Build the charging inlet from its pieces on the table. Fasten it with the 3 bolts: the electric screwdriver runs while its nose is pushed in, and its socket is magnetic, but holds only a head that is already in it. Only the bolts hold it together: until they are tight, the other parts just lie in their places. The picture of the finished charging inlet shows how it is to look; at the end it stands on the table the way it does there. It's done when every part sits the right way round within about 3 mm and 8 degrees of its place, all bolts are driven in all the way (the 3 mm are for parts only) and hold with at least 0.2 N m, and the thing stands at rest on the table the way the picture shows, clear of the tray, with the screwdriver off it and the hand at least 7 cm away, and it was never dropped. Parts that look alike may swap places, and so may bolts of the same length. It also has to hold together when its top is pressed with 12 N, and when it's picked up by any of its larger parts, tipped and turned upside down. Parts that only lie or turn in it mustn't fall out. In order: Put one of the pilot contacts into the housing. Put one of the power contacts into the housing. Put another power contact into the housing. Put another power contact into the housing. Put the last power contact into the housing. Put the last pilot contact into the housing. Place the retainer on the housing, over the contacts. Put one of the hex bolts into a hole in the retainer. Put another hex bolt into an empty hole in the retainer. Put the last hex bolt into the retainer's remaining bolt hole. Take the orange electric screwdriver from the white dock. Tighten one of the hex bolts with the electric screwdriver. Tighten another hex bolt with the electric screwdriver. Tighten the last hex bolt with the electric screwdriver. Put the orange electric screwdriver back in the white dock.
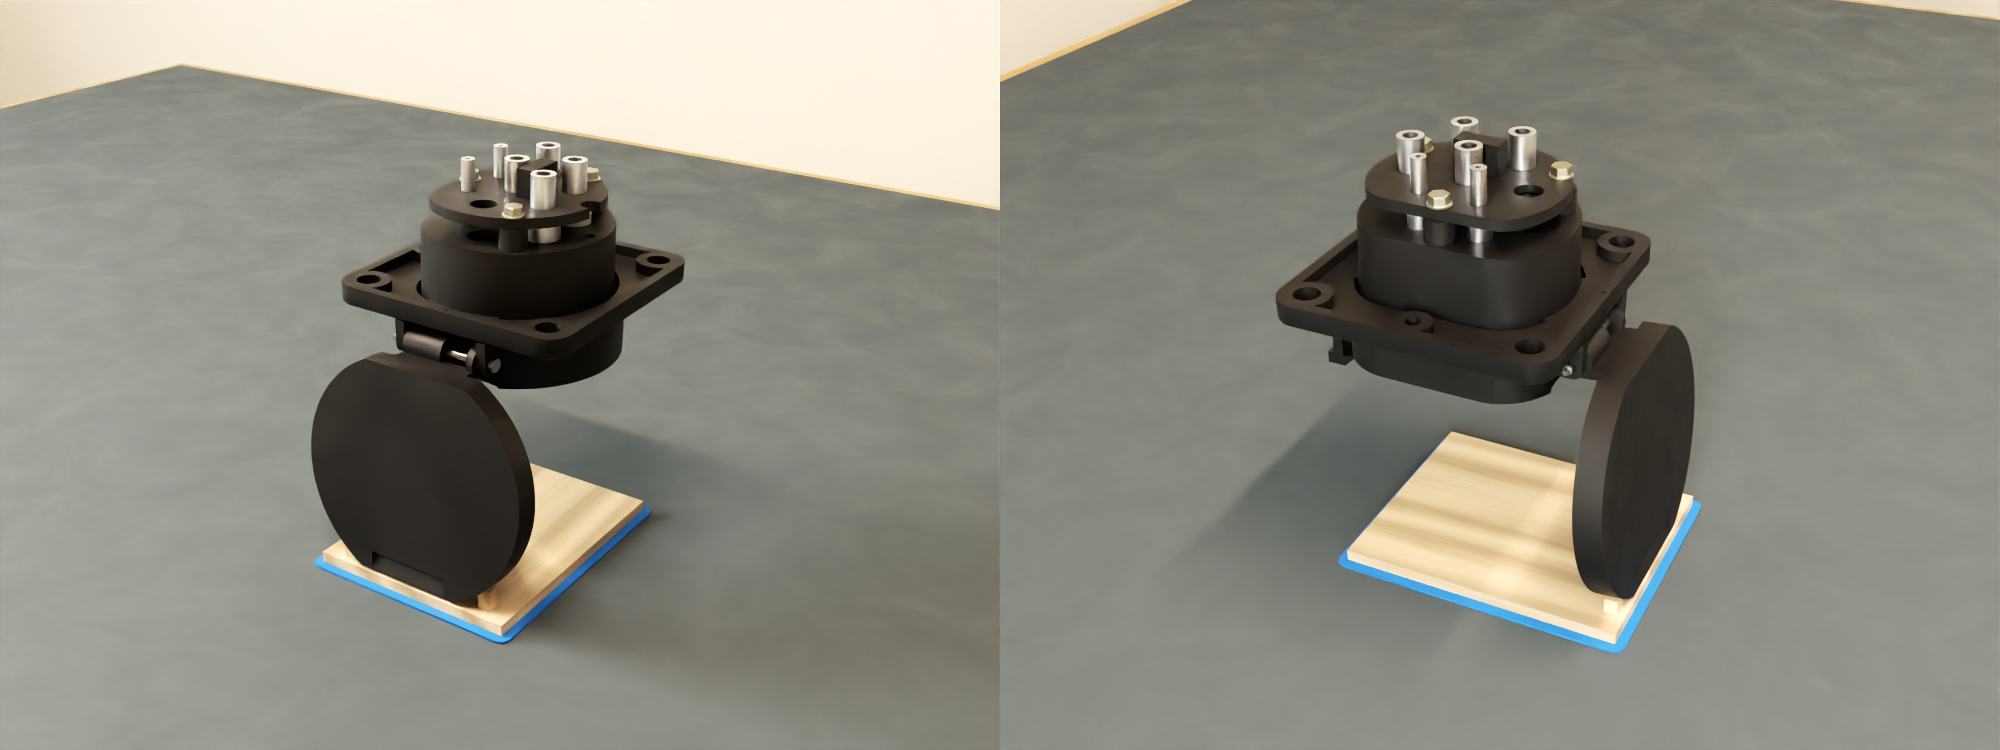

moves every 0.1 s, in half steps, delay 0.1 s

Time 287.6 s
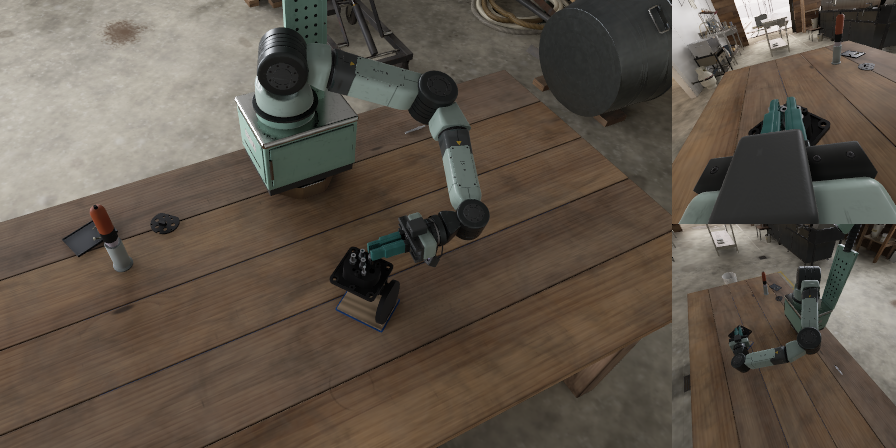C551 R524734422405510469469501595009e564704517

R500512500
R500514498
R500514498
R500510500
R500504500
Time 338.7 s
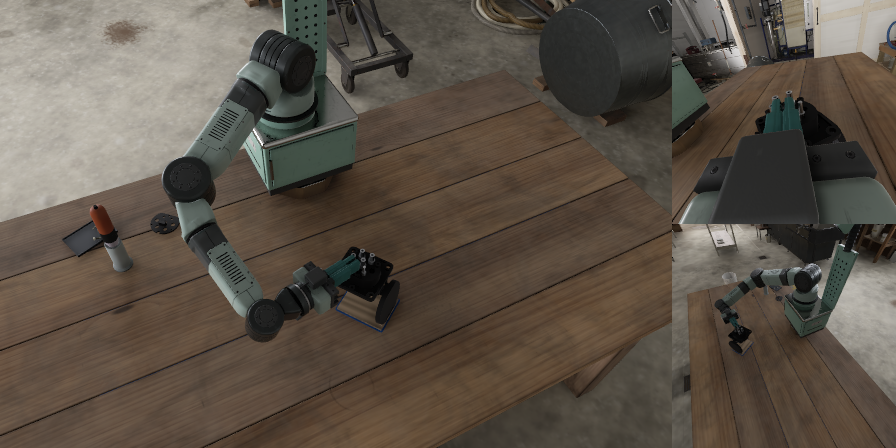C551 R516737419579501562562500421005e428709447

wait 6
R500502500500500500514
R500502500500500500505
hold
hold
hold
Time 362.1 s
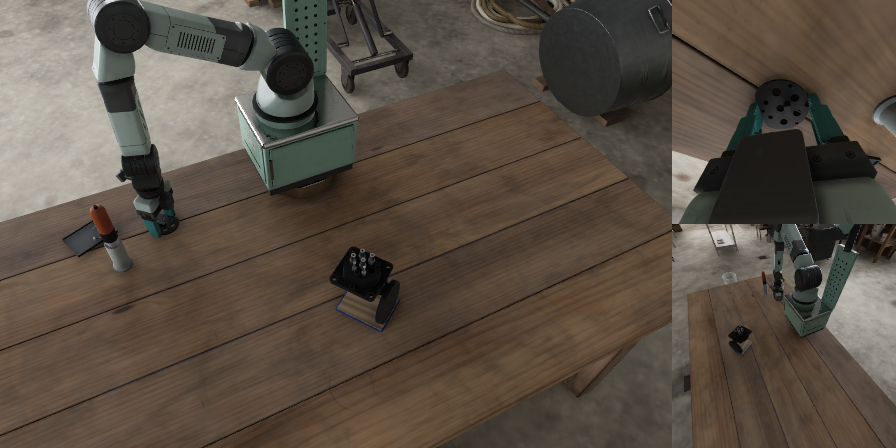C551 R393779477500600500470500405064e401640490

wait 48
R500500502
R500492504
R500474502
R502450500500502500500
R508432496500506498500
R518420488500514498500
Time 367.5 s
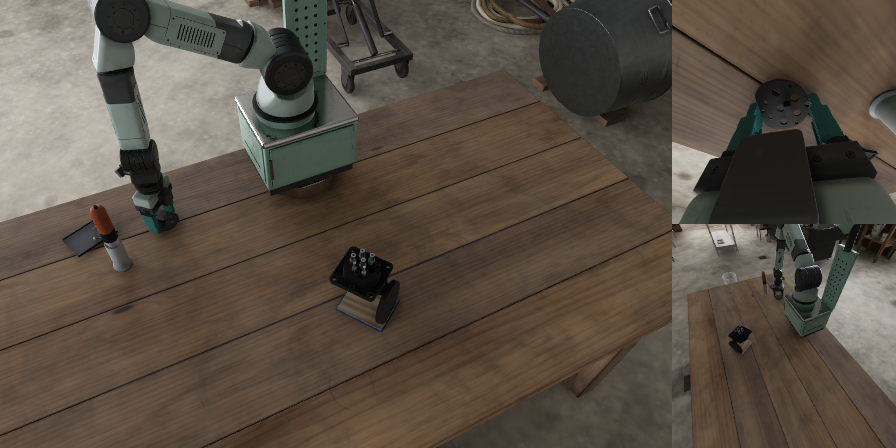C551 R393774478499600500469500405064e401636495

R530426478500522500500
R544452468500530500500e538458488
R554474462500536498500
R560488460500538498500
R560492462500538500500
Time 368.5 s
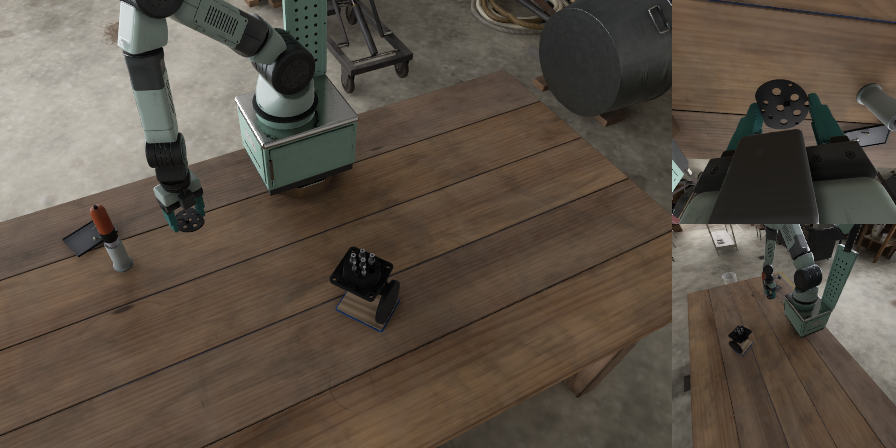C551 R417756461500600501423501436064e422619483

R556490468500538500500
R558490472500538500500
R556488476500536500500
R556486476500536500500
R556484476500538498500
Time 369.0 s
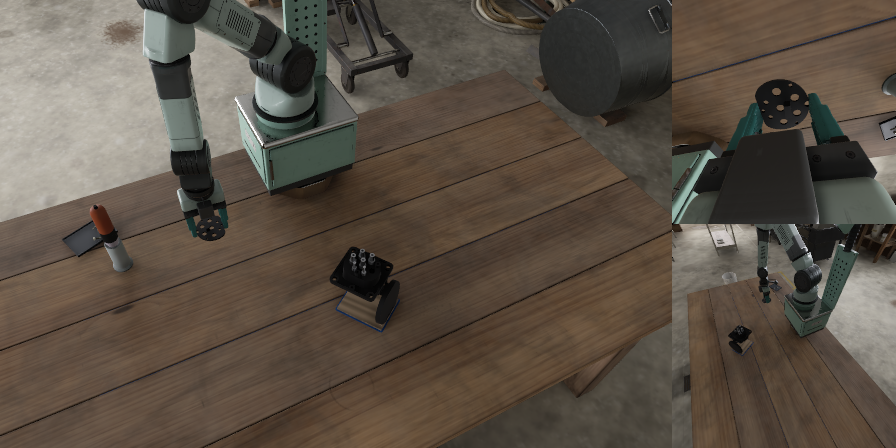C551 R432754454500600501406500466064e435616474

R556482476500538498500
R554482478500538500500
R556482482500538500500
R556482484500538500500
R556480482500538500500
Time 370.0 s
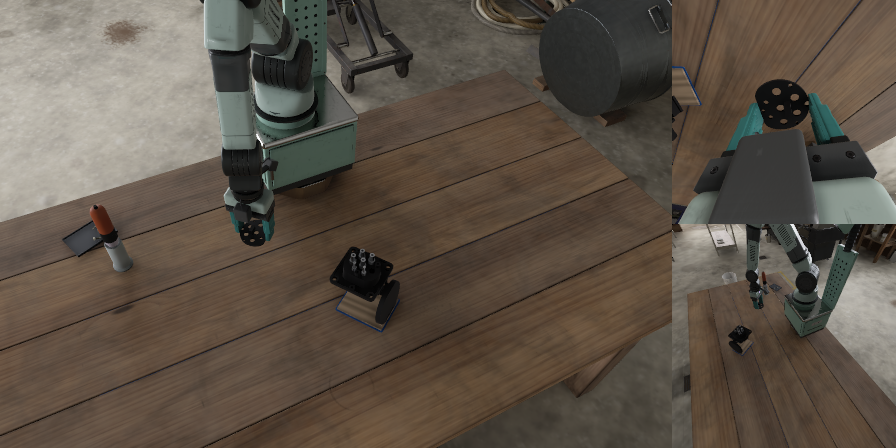C551 R461744444501600500406501535064e461608471

R552480484500536500500
R550482484500538500500
R550482482498538500500
R550482482498538500500
R548484484500536500500
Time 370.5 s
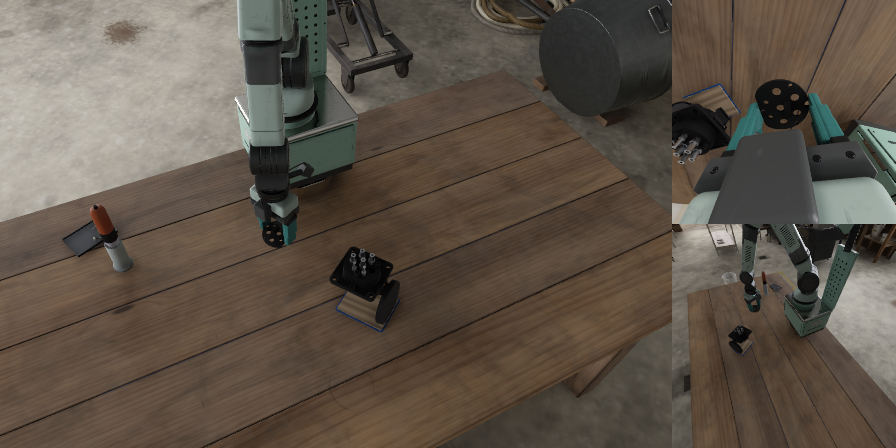C551 R473739440500600500422500562064e473606474

R548484482500538498500
R548484482500538498500
R548486484500538500500
R546486486500538500500
R546486486500538500500
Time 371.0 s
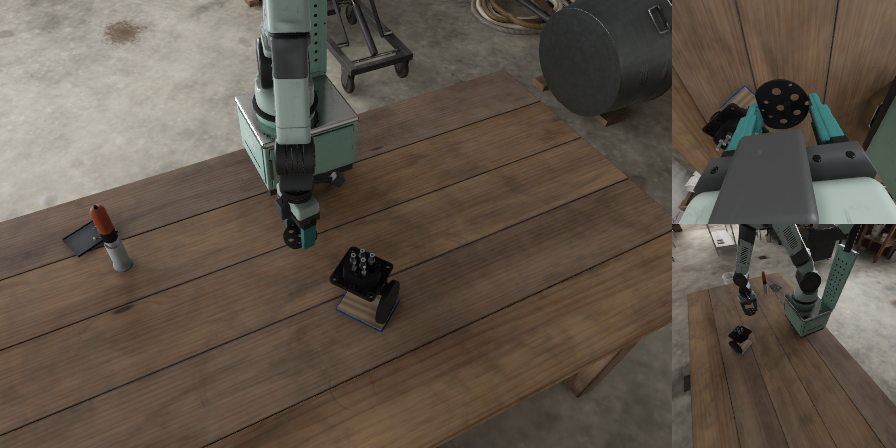C551 R487734435501600499450501587064e483605476

R546484484500538500500
R544486484500538500500
R544488482500538500500
R544490482500538500500e526506502
R544490482500538500500
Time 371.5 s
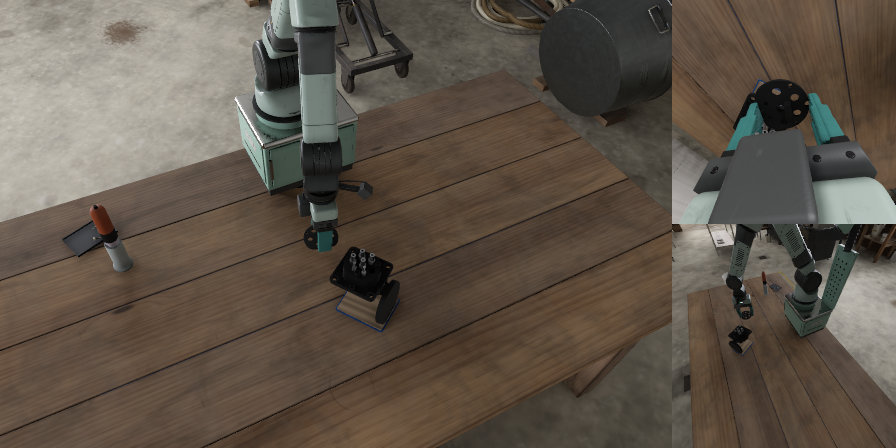C551 R499731430500600499483501599064e492606478

R542492480500536500500
R542492480500538500500
R542490480498538500500
R540490480498538500500
R540490480500538500500
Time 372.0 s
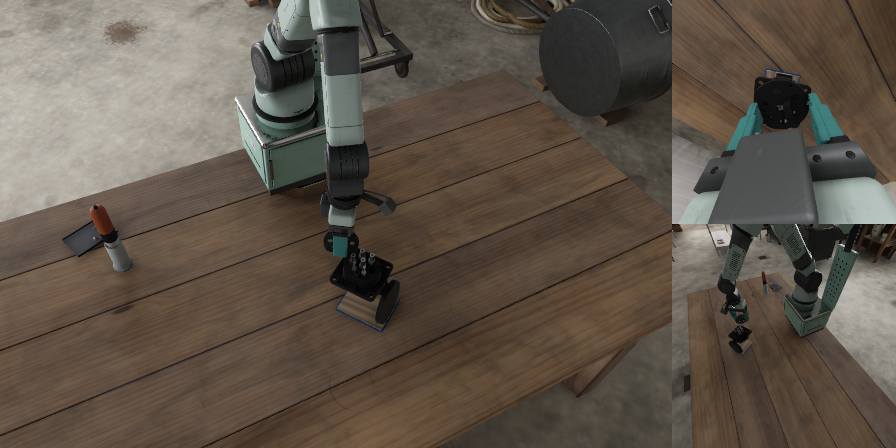C551 R510728425500600499517501599064e500608478

R538492482500536500500
R536504484500534500500
R526528488500526500500
R514542492500516500500
R506538496
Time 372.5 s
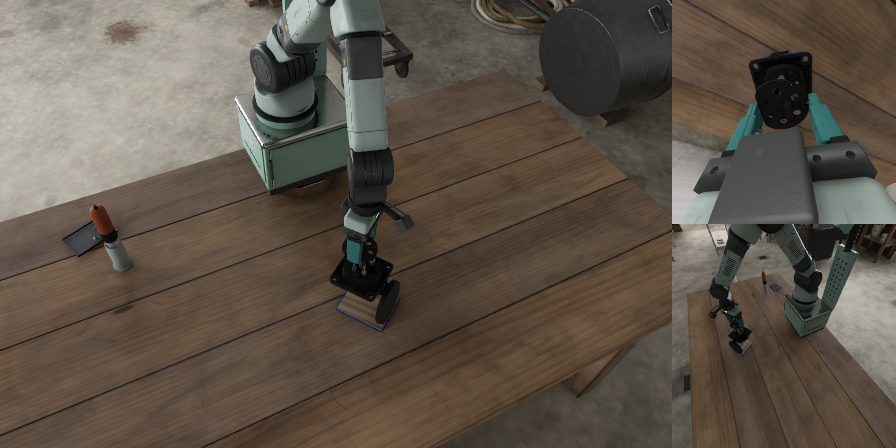C551 R519729421499600500546501589064e508612477

R504524498
R502512500
hold
hold
R500500502500502500500
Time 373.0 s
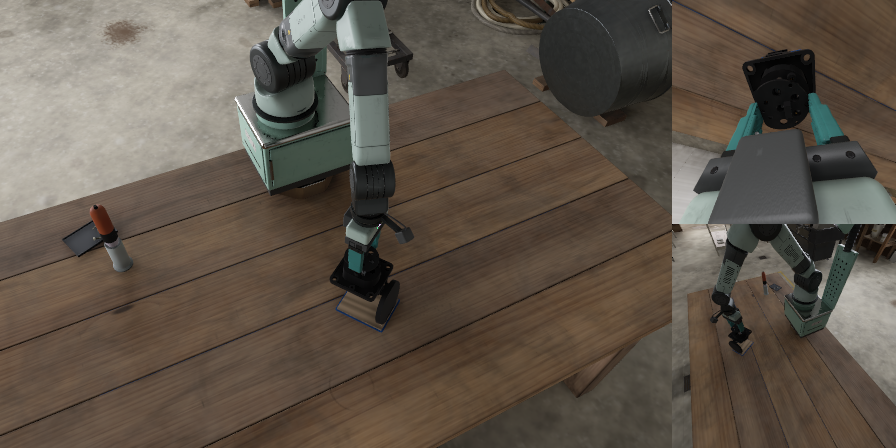C551 R520735420499600499549501587064e510615474

hold
R500498500
hold
hold
hold
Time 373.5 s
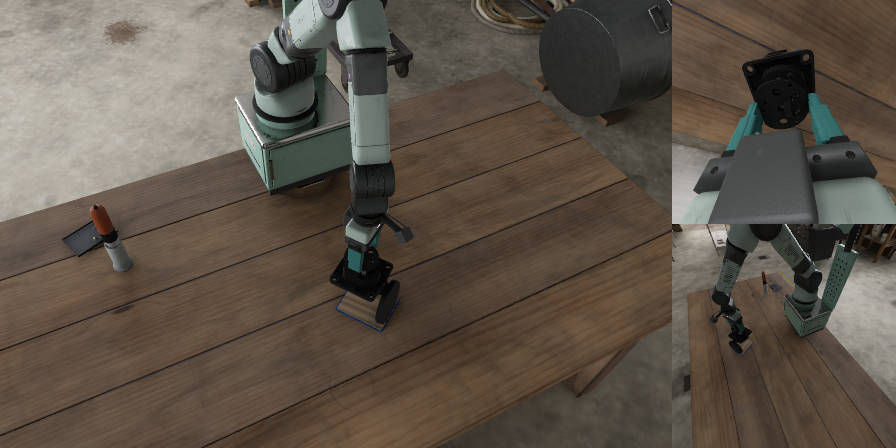C551 R520735420499600499550501587064e510615474

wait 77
R502504500
R506508500502498500500
R506510500
R502508500
R500508500
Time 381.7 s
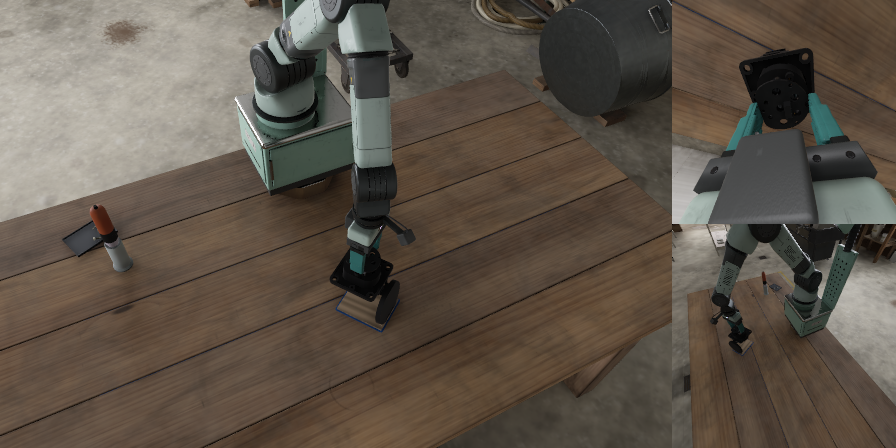C551 R521736420499600500549500587064e511616473

R500510500
R500512500
R500512500
R500510500
R500508498
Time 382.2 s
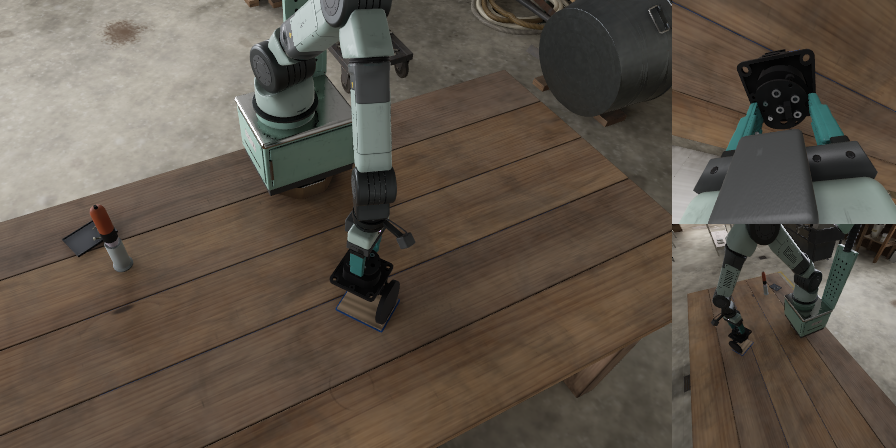C551 R521739420499600500549500587064e512617472

R500508498
R500508498
R500508500
R500508500
hold
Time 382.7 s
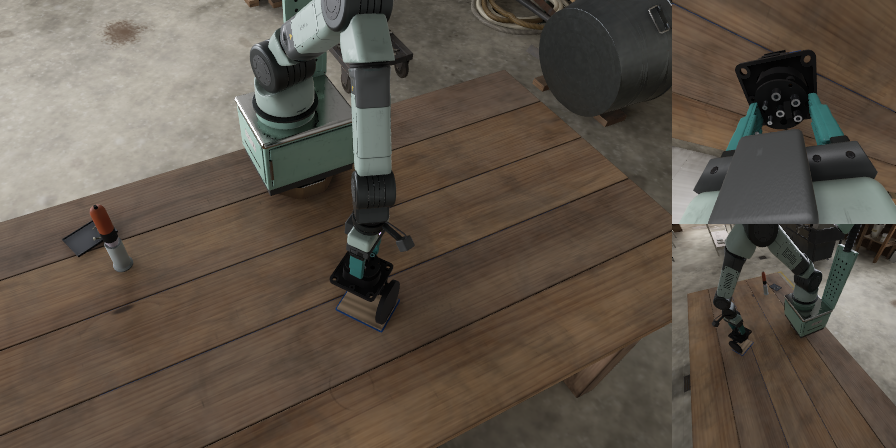C551 R521741420499600500549500587064e512618470

R500500500
hold
hold
hold
hold
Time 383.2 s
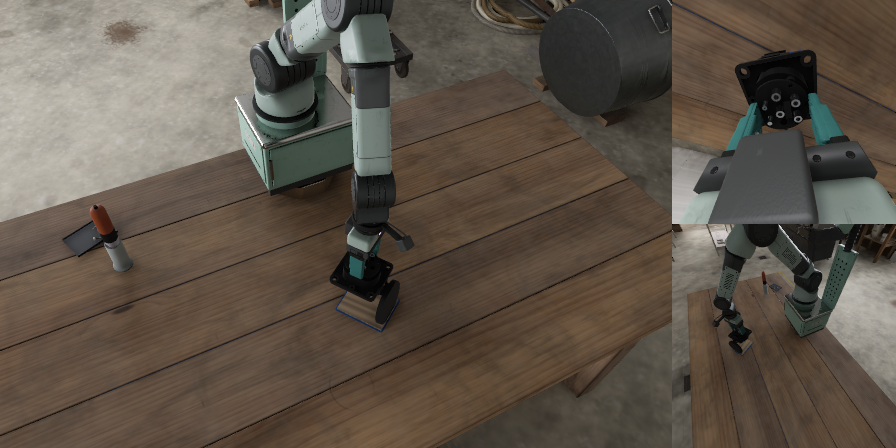C551 R521741420499600500549500587064e512618470

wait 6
R500500498500500500514
R500500498500500500509
hold
hold
hold
hold
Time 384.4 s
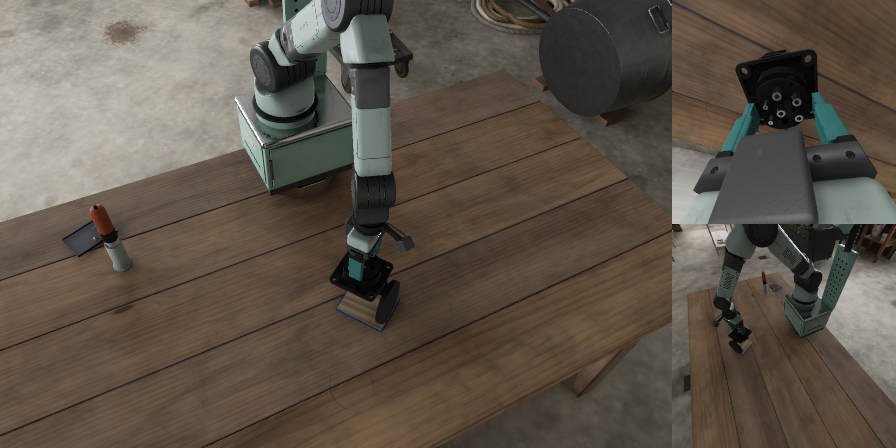C551 R521741420499600500549500587073e512618470

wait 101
R500494500
R500484500
R498462500
R494440498500500500496
R466448488500492500500
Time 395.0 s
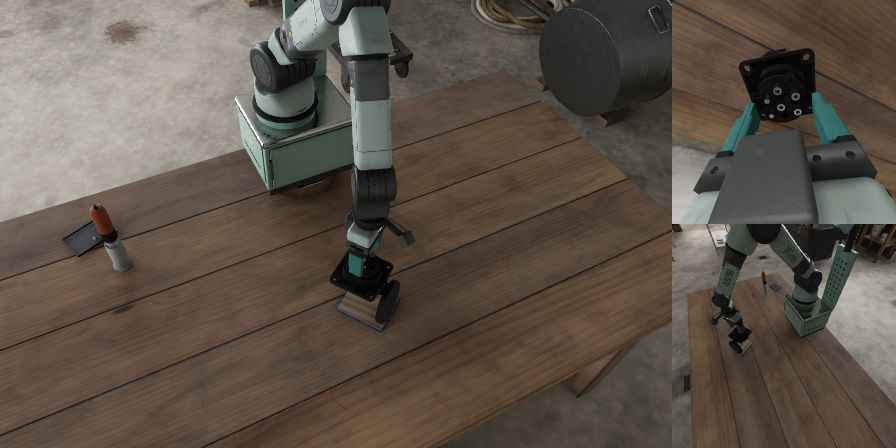C551 R521736420499600500549500587073e511616472

R430476476500482500493
R402502470500478500500
R392512468500476500497
R390514468500476500500
R394512466500478500500
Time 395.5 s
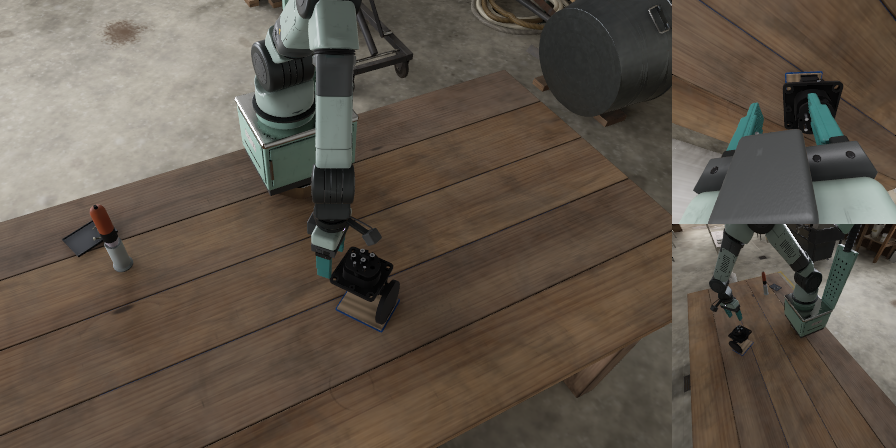C551 R500732414499600500534500594063e500613470

R394512468500478500500
R388512472500478500495
R392512480500480500500
R394512486500482500497
R392510488500482500500
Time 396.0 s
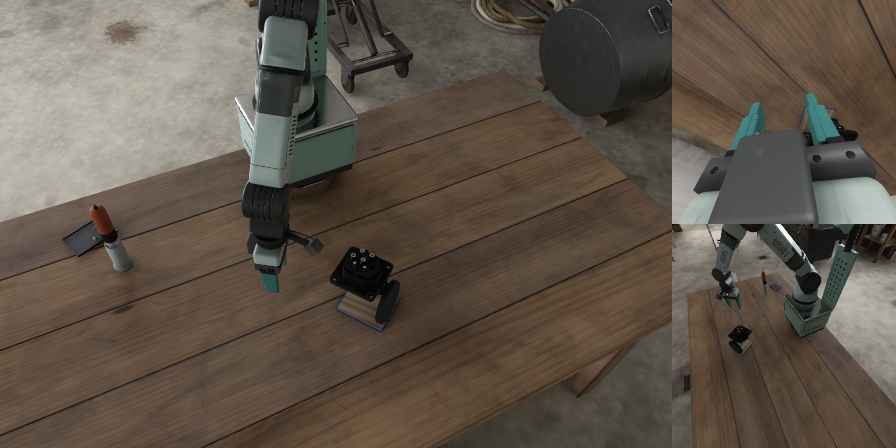C551 R472735407500600500515500599055e484616461

R390508490500482500500
R390506494500484500500e428512488
R388506496500486500496
R386506500500486500500
R388506502500488500500
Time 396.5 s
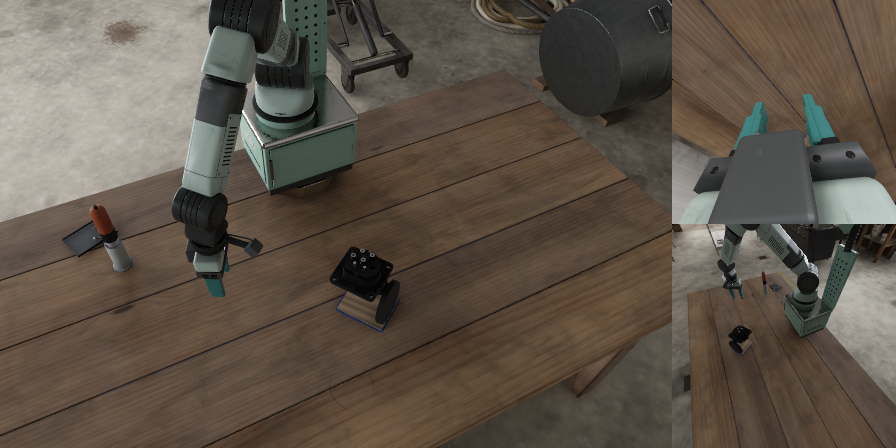C551 R443737405501600501500499600051e466619457

R388504504500488500500
R386502508500488502496
R388502510500490502500
R390502510500490500497
R388502514500490500500
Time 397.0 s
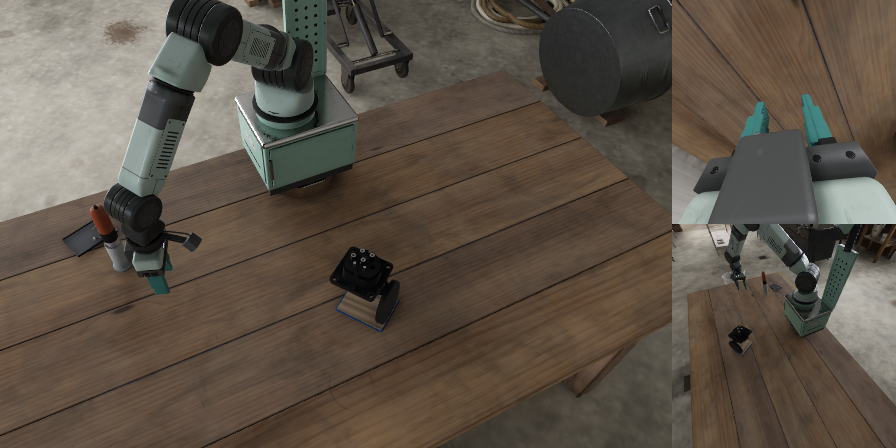C551 R414738407500600501489499599044e449624457

R388502518500490500500
R388504524500490500500
R390504530498490500495
R392506538500488500500
R398506544500488500496e434526528
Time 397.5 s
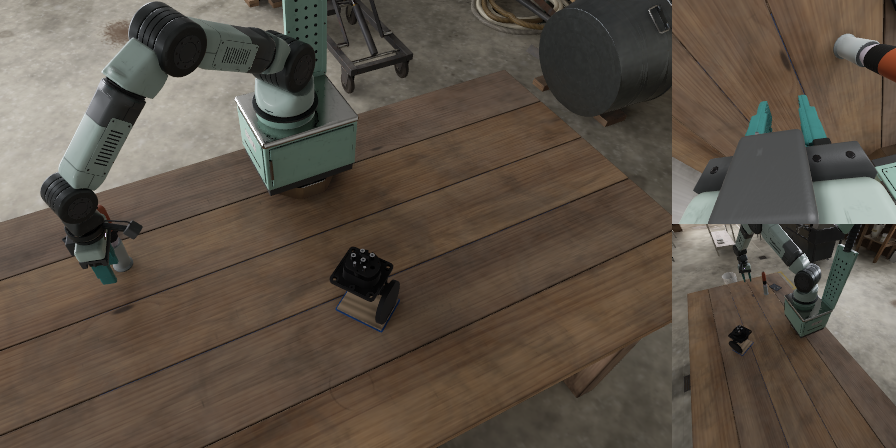C551 R385739413501600500480500598039e432632460

R402508558500488502500
R410508568500490502497
R420506580500488500500
R434506590500488500496
R448510594500490500500
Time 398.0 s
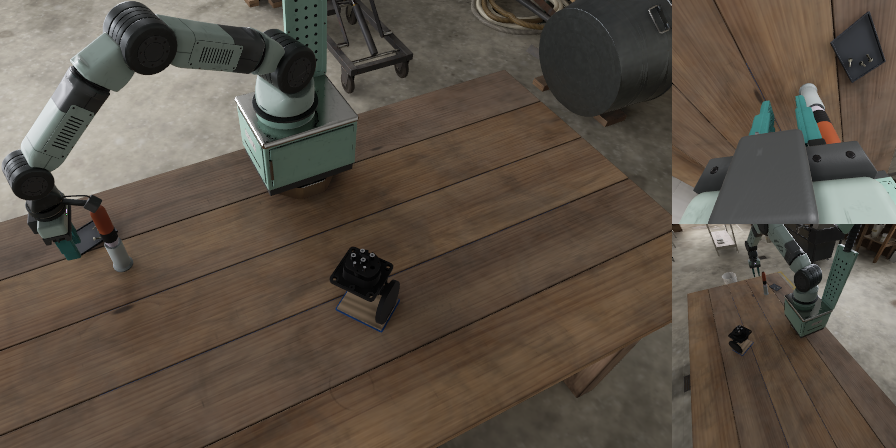C551 R362741430501600501469500595028e416637469

R460518596500490500500
R464530596500490500500
R468540594500492500496
R474558582500492500500
R482572562
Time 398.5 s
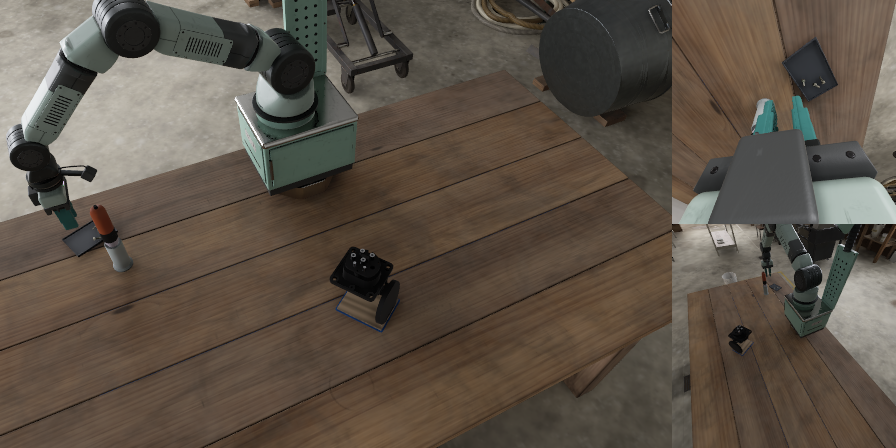C551 R351748455501600500461500592024e407636481

R490580542500496502500
R494578524
R498562510
R500540502
R500520500500500500500
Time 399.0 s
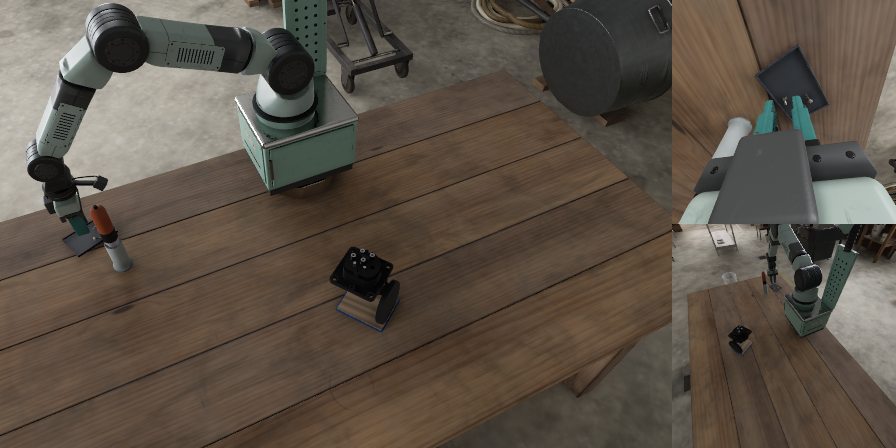C551 R349766463500600500459500591024e400646484

R500508500
hold
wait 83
R500500500500500500488
R504500500
R508500500500502500477
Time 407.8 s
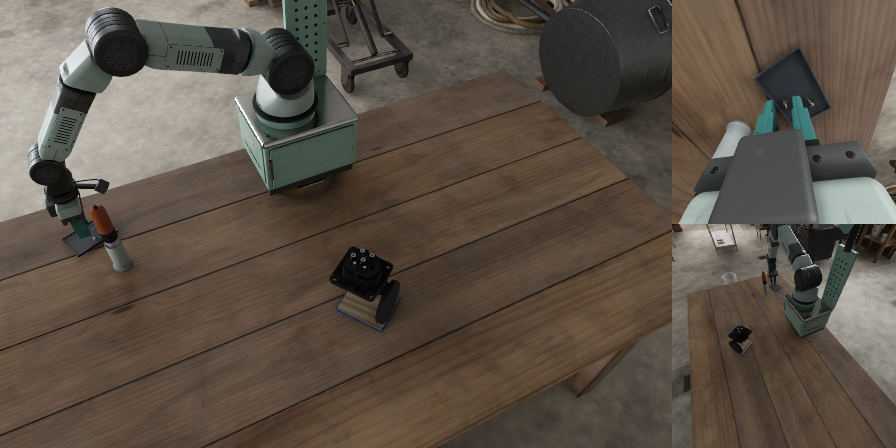C551 R349768463500600500459500591024e399648484

R508500500
R508500500500504500500
hold
hold
hold
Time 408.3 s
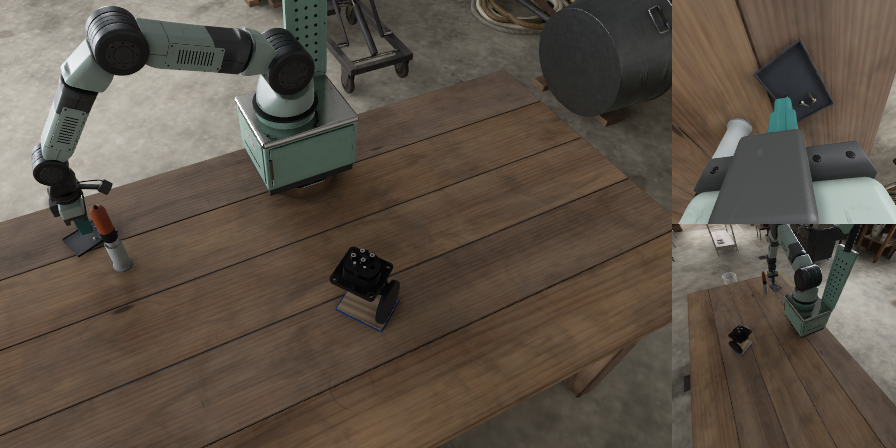C551 R351768463500600500461500592000e399647483

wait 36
R502502500
R504508502
R508518504
R512528508
R512530506
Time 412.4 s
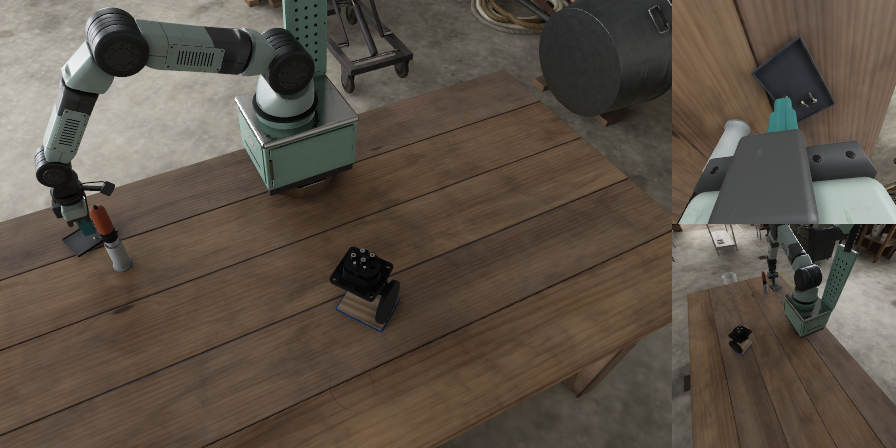C551 R352771463501600500461500592000e399648483

R508524504
R504516500
R500508500
R500502500
hold
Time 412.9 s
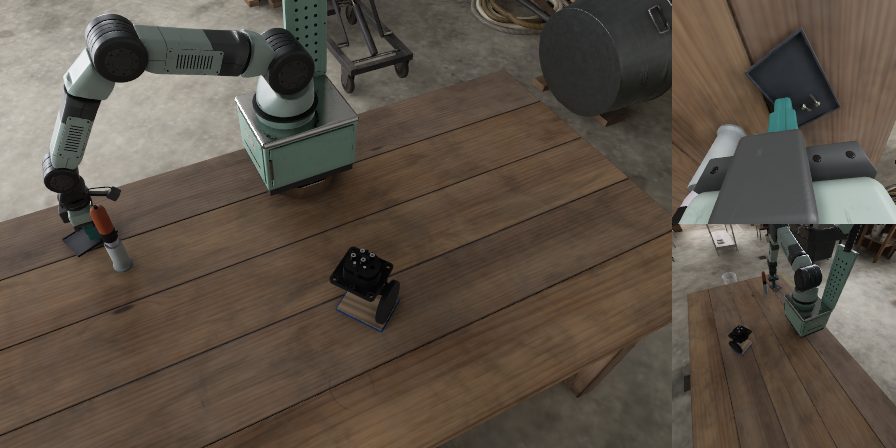C551 R354775464500600500461500592000e398651483

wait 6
R500502500
R500506500
R502508500
R502506500
R500500500
hold
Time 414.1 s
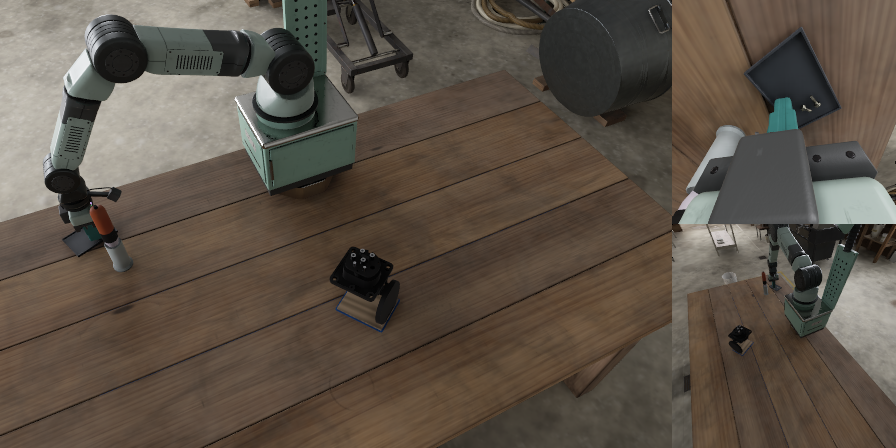C551 R354776464500600500461500592000e398651483

hold
hold
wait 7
R498500500
R494500498
R490502498
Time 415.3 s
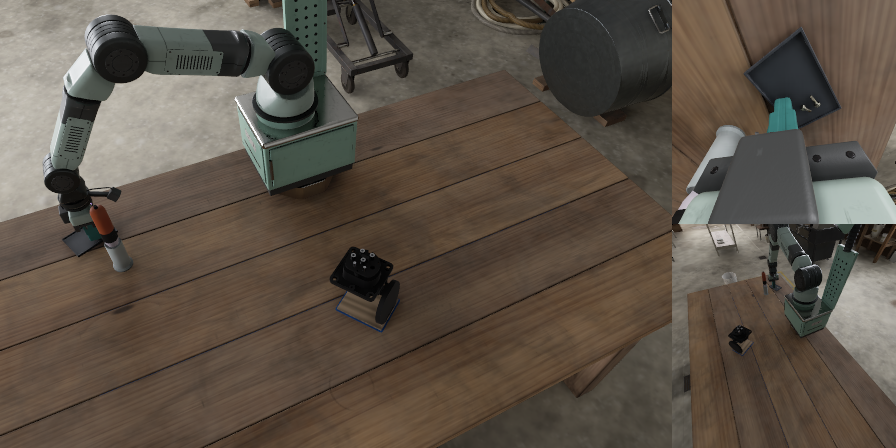C551 R354776464500600500461500592000e398651483

R488502498
R488502498
R488502498
R488502498
R488502498
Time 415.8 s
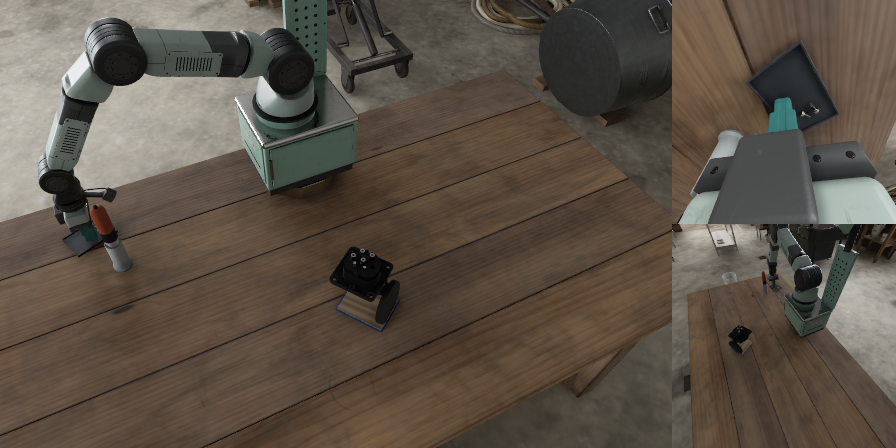C551 R351776464501600500461500592000e397653483

R488502498
R488500498
R492500498
hold
hold
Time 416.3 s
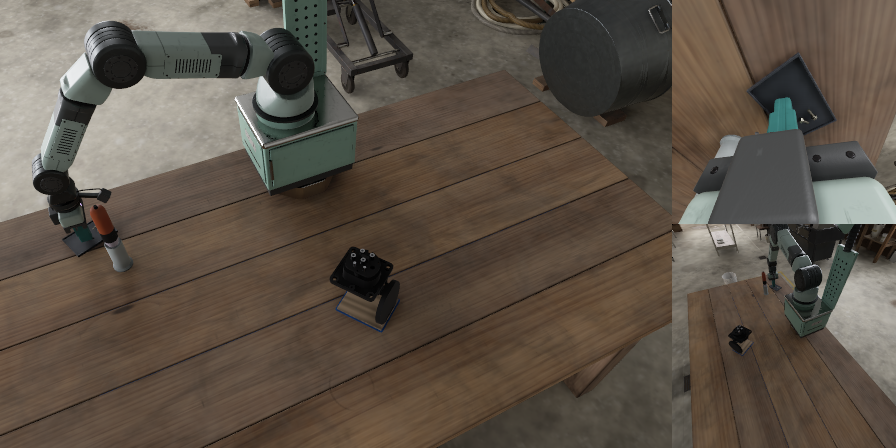C551 R348776463501600500461500592000e396655483

hold
hold
Re504500492
hold
hold
hold
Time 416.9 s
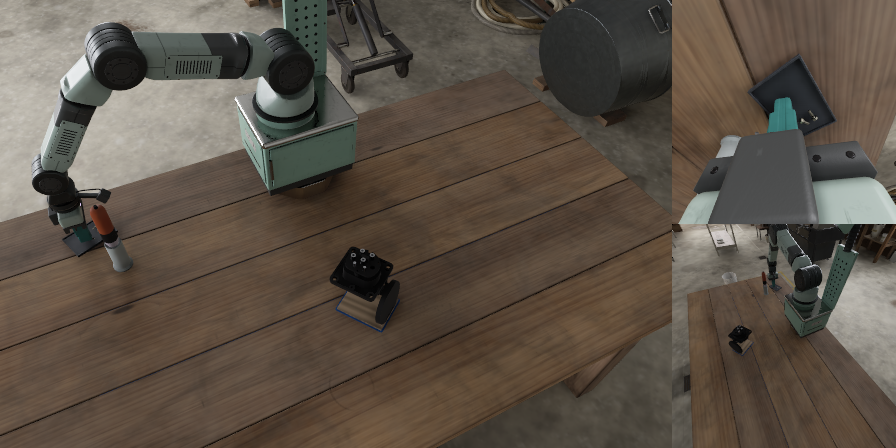C551 R348776463500600500461500592000e397655482

hold
R500494502
R500484500500500500514
R492470498500500500510
R484458494500500500511
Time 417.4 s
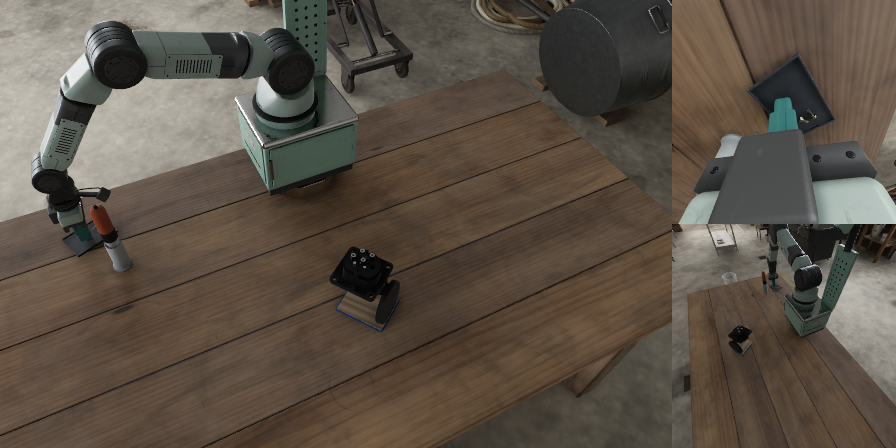C551 R348774463500600500461500592002e397654482

R482460492
R488472494
R494488498
R496494500
hold
